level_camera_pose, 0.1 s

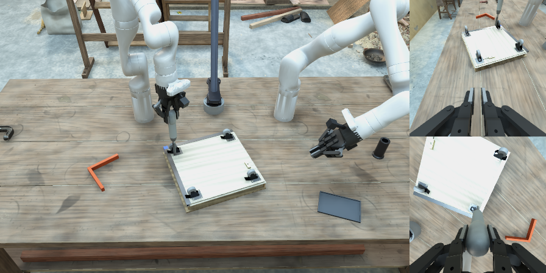R -122 801 957, 3 100 -3, -72 0 -69, 34. L 392 861 835, -74 67 -1, -1 0 100, 12. Camera 1812, 0 69 73, 100 0 0
R469700489503600497428500431034 L598715459426567499499500600012

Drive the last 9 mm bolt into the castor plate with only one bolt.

R470701489503600497428500431025
